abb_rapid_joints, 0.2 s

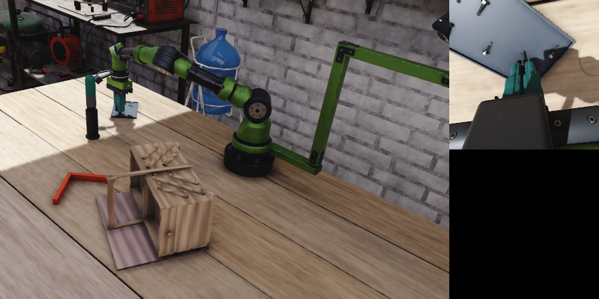R joints 55 69 -57 60 28 89 48, 98 -554 27, 0 1 -100, -2 100 1, 6. Camera 1016 626 708, -71 -51 -49, -63 77 12
MoveAbsJ [55.0,69.3,-57.3,60.4,28.2,89.2,48.0], vmax, fine, tool0;
g_MoveTo 6.0;

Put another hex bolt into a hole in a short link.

MoveAbsJ [54.9,68.3,-56.3,61.9,27.6,87.9,39.1], vmax, fine, tool0;
g_MoveTo 0.0;
